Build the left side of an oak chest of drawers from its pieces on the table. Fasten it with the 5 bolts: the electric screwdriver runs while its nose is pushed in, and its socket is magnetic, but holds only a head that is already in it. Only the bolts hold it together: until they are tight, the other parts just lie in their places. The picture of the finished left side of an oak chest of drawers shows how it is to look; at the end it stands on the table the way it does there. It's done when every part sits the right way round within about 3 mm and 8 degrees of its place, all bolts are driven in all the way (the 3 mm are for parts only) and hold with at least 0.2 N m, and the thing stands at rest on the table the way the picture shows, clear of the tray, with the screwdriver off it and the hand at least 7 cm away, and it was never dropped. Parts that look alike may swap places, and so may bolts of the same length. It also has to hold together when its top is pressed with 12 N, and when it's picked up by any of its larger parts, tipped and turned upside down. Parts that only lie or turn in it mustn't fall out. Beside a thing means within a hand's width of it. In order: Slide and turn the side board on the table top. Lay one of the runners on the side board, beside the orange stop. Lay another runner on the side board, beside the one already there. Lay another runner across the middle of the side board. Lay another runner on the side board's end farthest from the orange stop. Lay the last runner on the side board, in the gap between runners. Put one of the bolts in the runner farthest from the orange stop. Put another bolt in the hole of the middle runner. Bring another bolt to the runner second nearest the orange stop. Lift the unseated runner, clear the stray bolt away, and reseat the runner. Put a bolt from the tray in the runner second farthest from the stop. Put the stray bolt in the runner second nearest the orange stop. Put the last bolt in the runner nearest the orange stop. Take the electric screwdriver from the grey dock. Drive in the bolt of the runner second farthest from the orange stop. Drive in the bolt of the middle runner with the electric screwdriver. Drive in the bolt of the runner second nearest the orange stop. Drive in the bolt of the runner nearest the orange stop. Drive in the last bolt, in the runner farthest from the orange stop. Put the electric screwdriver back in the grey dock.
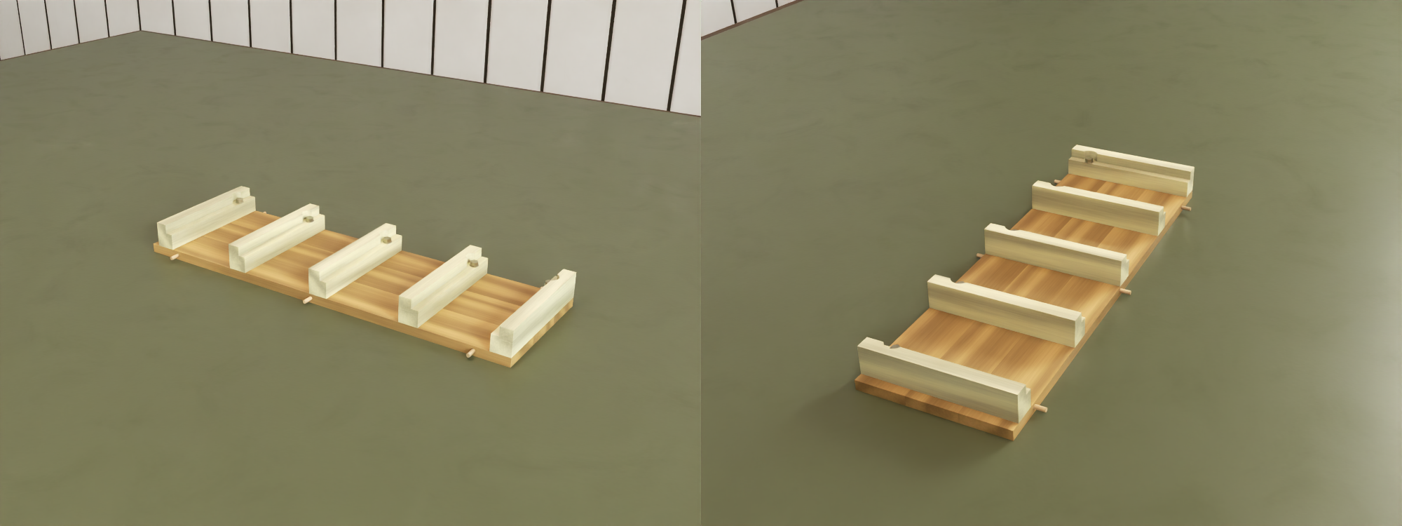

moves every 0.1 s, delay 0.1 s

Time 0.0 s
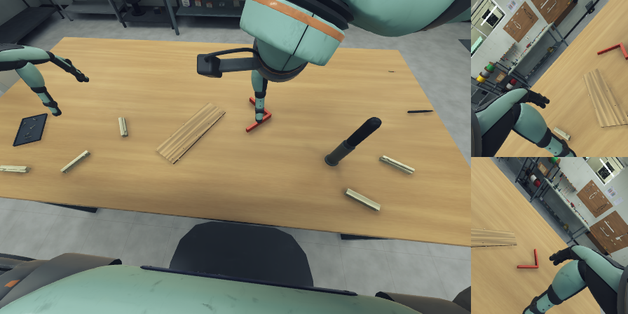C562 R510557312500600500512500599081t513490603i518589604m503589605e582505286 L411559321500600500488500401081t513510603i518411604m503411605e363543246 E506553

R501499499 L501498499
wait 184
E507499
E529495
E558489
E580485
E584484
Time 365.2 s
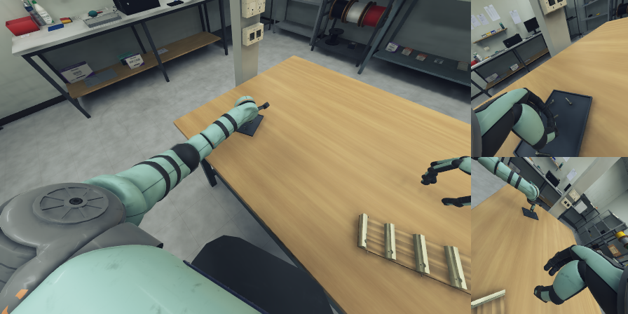C555 R594582280500600500485500599030t513518604i518560605m504561605e622527188 L508638397532594513548496412000t514466590i516456591m506463554e454596316 E526548

L496493497i501504498
L498496498
hold
Lt501497498
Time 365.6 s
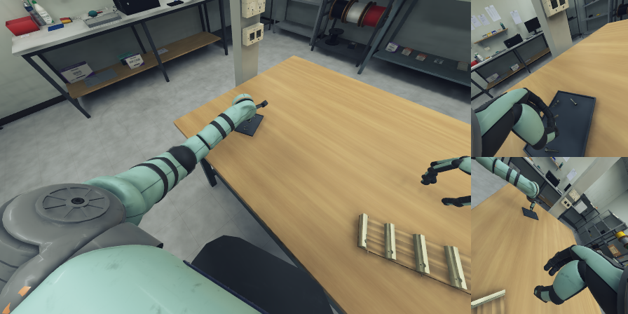C555 R594582280500600500485500599030t513518604i518560605m504561605e622527188 L507636396532594513548496412000t515466590i516456591m506463554e452597315 E526548

L499498499
hold
hold
hold
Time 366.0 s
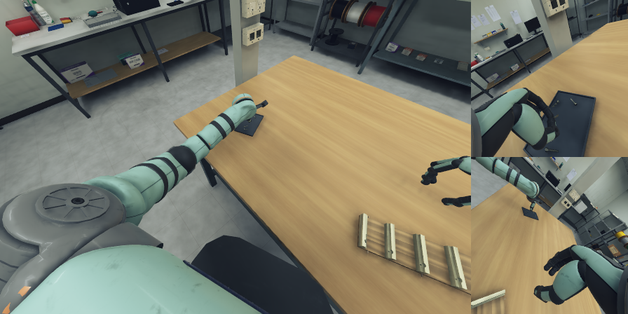C555 R594582280500600500485500599030t513518604i518560605m504561605e622527188 L507636396532594513548496412000t515467590i516456591m506463554e452597315 E526548

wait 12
Rt500499501i500502501
Rt500493502i499509502m500493497
Rt500483501i497519501m500482483
Rt500476499i496524498m501477467
Rt500478497i496520496m502484463
Ri497511497m501494475
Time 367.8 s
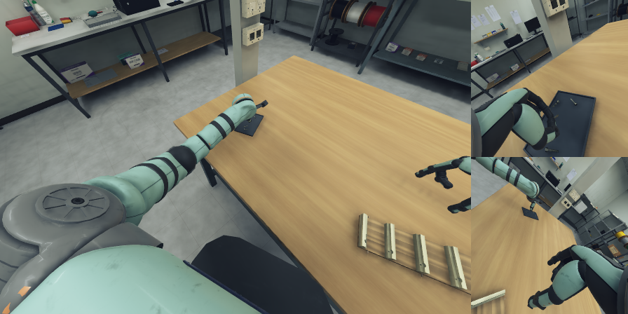C555 R594582280500600500485500599049t513499605i515582606m504539581e622527188 L507636396532594513548496412000t515467590i516456591m506463554e452597315 E526548

Rm500498491
Rm500500497
Rt500499500m500500498
hold
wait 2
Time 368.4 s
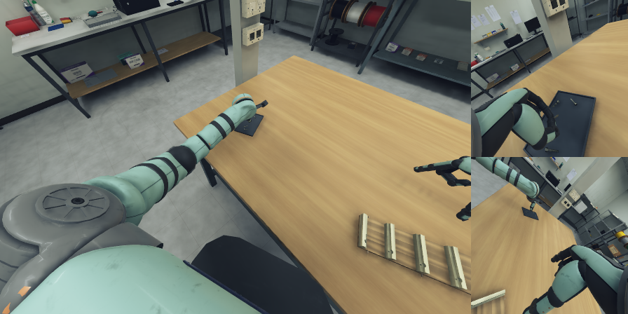C555 R594582280500600500485500599061t512489603i513589604m505537562e622527188 L507636396532594513548496412000t515467590i516456591m506463554e452597315 E526548

hold
hold
Lt501496499
hold
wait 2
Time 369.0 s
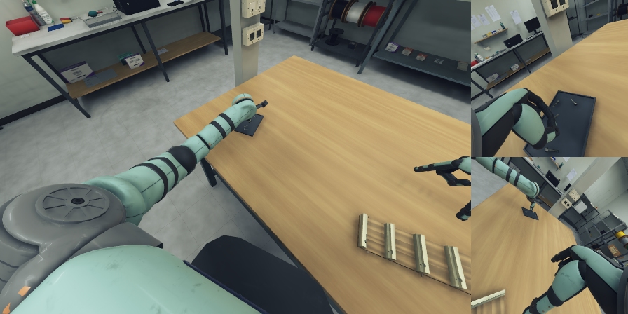C555 R594582280500600500485500599061t512490603i513589604m505537562e622527188 L507636396532594513548496412000t515466590i516456591m506463554e452597315 E526548

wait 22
E499500
E487500
E461500
E427500
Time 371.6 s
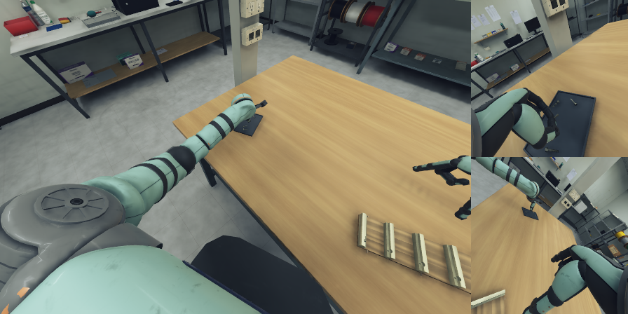C555 R593582281500600500484500599061t512490603i513589604m505537562e622527190 L505636396532594513549496413000t515466591i516456591m506463554e451597315 E525548

E396500
E375500
E367500
E374500
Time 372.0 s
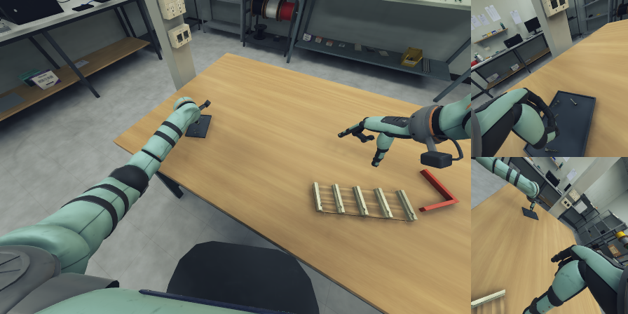C556 R567581314500600500448500585061t512490603i513589604m505537562e628526240 L441635386525594524578496438000t515466591i516456591m506463554e422597290 E503548

E395500
E428500
hold
hold
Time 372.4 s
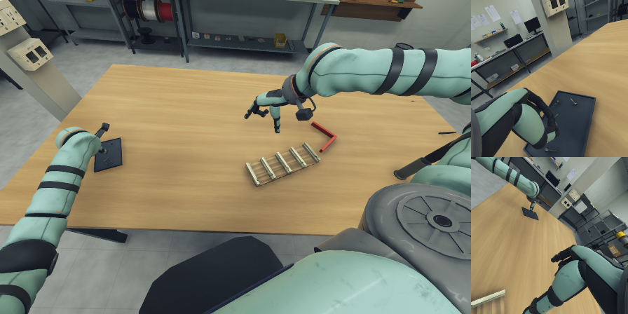C555 R520582336500600500414500551061t512490603i513589604m505537562e608527300 L375636342510594533598496482000t515466591i516456591m506463554e403597248 E475548

hold
hold
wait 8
L501498499t501497498
L502498498500501500500i500503498
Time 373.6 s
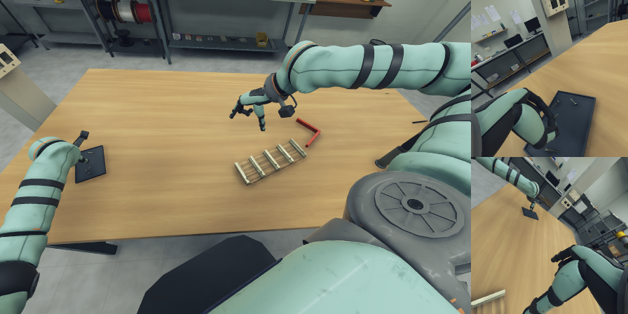C555 R514582337500600500411500546061t512490603i513589604m505537562e604527306 L369636335509594534599496487000t515466591i516456591m506463554e402597243 E472548

R500499499500499500500t500508501i500496502 L505498498500502500500
R500500499500497500500t500512497i500491500 L510497498500503500500
R500501498501496501500t500515491i500489496 L516496497500504500500
R499502498501495501500t500512487i500488490 L522495496500506500500
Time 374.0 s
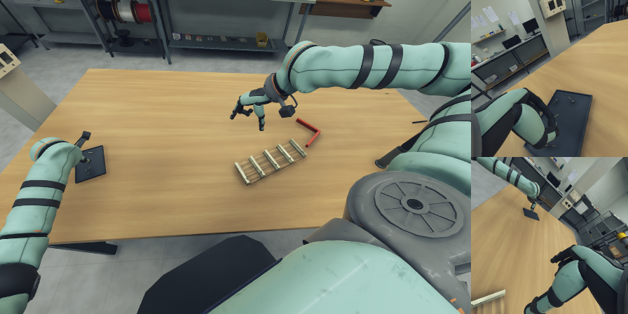C555 R514582337500600500410500544048t513499603i513582605m505537562e605527306 L372635334510594533599496483000t516466590i516456591m506463554e403599241 E472548

R499504497501494501500t500510489i500489487 L528494495501507499500
R499505497501493501500t501511494i501490491 L532493495500509499500
R499504498501492501500t501511497i501490495 L534493495500510500500
R499504498501492501500t501510499i501490499 L535494494500510500500e505507493
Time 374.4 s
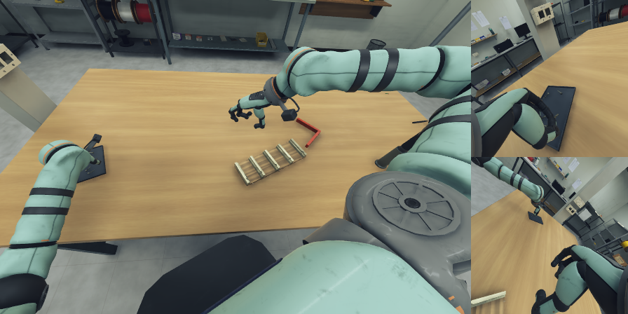C555 R513585337498600501406498534026t513513591i513567592m505537562e605528306 L385633332514594532596496472000t516466590i516456591m506463554e405604237 E472548

R498505497500492501500t501510500i501489500 L536494495500510500500
R498505497500492501500t501507500i501489500 L537493495500510499500
R498504497501492501500i501495500 L537493494500510499500
R499504497501492501500t501503500i501495500 L536493494500509500500
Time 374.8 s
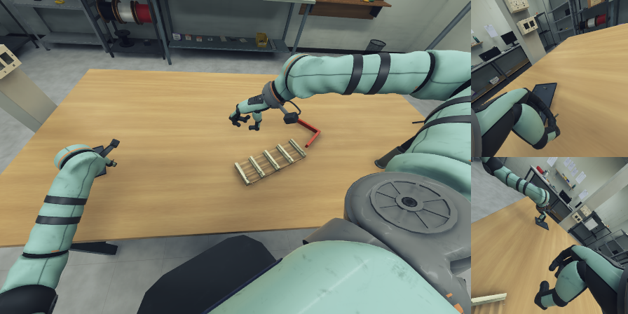C555 R512587337496600501403496524011t514523591i514556592m505536562e604529307 L399631330518594530591496459000t516466590i516456591m506463554e408607235 E472548

R499504497501493501500t499495499i500498499 L536494494500509500500e507505499
R498504497501493501500t499498499i500495498m500500498 L536494495499510499500
R498505497501492501500t500499499i501495498m500500497 L535494495499510499500
R499505497501492501500 L535494495500510499500
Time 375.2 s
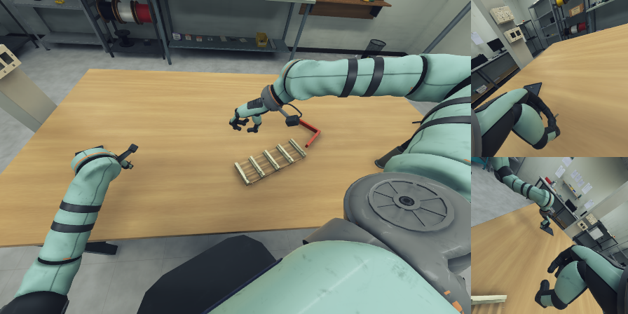C555 R512590336495600502401494512009t514522590i515552591m505536562e604531308 L416629328522594527584496447000t516466590i516456591m506463554e412610233 E472548

R499504496501492501500t500502500m500500497 L535494495500510500500
R498504496500492501500t500502500i500499500m500500497 L536493495500510500500
R498504497500492500500 L535493495500510500500e508502504
R498504498501492500500t500502499m500500497 L535493495500510499500t500497498
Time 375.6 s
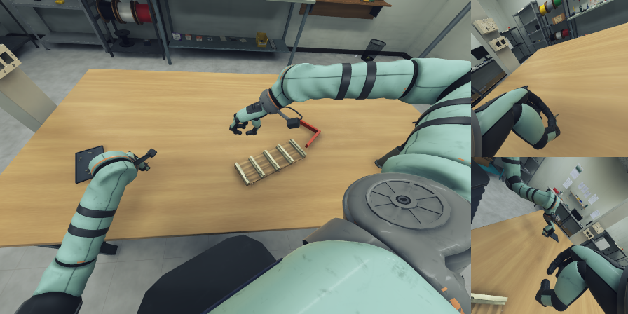C555 R511593335493600502400493498004t514525590i516548590m505536557e602533310 L434626325526594523574496433000t516466590i516456591m506463554e417613234 E472548

R498505497501492501500t500502501i499504502m500500505 L535494494500510499500
R499505497501493501500t500502501 L535494494500510500500e502498506
R499504497501492501500 L535494495500510500500m500500501e496493509
R498504496501492501500i500501500 L534495495500510499500e499494509
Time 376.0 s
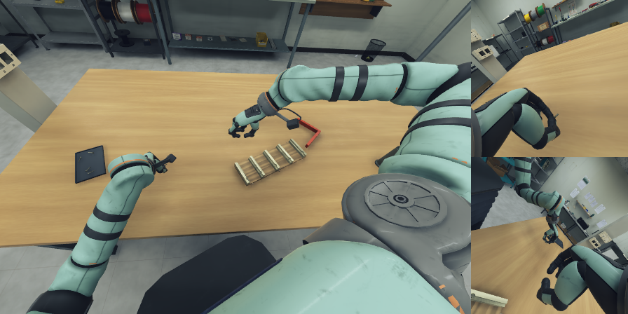C555 R511595334491600502401492487004t515527590i515550592m505536560e602535311 L448624323529594519564496424000t516466590i516456591m506463554e420613235 E472548

R498505496501492501500 L535495495500510499500e498493512
R498505497501492501500 L536496494500510499500e499493513
R498505497501492501500m500500501 L535496495500510499500e502493513
R499504497500492501500 L536497495500510500500e499489516
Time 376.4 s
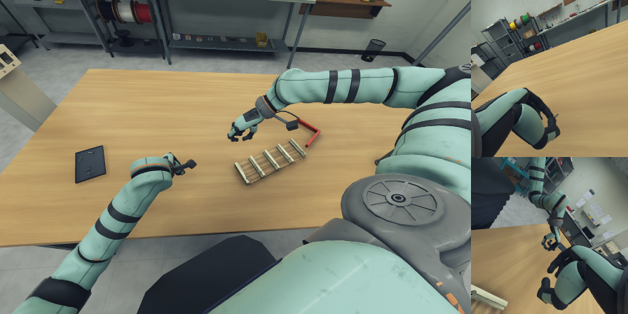C555 R510598333489599502404490475004t515527591i515552592m505536562e601538313 L464623321531594515552496415000t516466590i516456591m506463555e419610240 E472548

R499504497501492501500 L536498494500510500500e495484520
R498505497501492501500 L535497494500510499500t499497499e500486519
R498505497501493501500 L535497494499510499500
R499505497501493501500 L536496494499510499500
